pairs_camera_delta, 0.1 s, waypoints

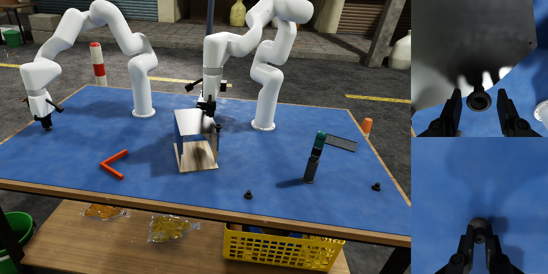R -768 -71 1312, -4 85 53, -16 52 -84, 14. L 23 -118 1111, -3 85 53, 15 -52 84, 46. Camera 705, 4 -85 -53

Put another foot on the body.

R: position x=+0 y=-10 z=-6 rotation rx=+0.0 ry=+0.1 rz=-0.2 grip=-14 | L: position x=+0 y=-8 z=-5 rotation rx=+0.3 ry=-0.1 rz=+0.3
